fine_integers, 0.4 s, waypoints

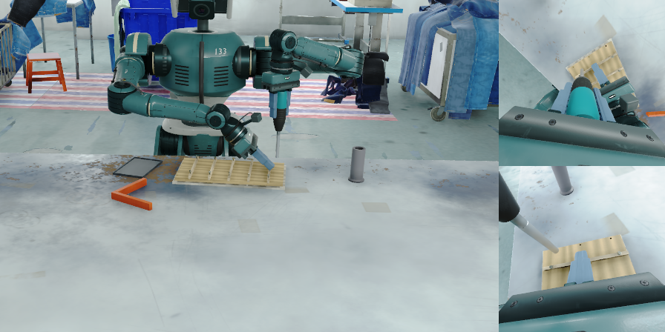R 460 212 40, 8 73 -68, 99 -10 0, 0. L 420 237 190, 0 -1 -100, 63 -78 1, 38. Base. Camera 2244 73 705, -94 4 -35, 3 100 3
45967,21214,3993,-18311,-16552,-8067,0,41979,23678,19014,29544,10452,6,3770,0,0,0

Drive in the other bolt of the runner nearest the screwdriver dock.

45977,21159,3505,-18378,-16601,-7975,0,48132,23642,19816,29541,10425,46,2773,53,-17,9
